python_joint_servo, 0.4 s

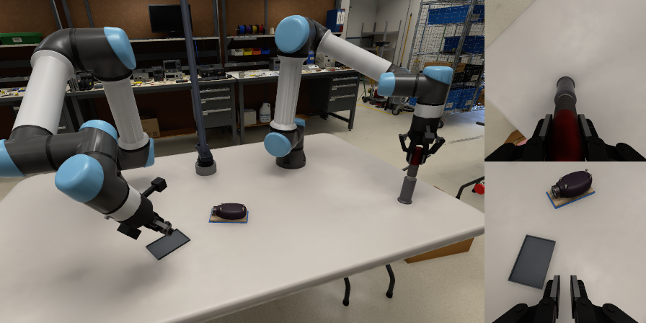R joints -1 20 98 94 66 -138, 555 -199 137, -38 41 -83, 74 67 0, 12. L joints -43 6 109 115 90 -82, 517 666 182, 1 1 -100, -63 -78 -1, 30. Camera 1144 -149 581, -87 25 -43, 30 95 -4
right.servo_j([-0.022, 0.349, 1.712, 1.632, 1.156, -2.416])
right.gripper.move(0.012)
left.servo_j([-0.754, 0.105, 1.897, 2.006, 1.570, -1.431])
left.gripper.move(0.030)

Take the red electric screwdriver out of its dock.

right.servo_j([-0.022, 0.348, 1.712, 1.633, 1.157, -2.415])
left.servo_j([-0.754, 0.072, 1.835, 1.911, 1.570, -1.431])
left.gripper.move(0.020)
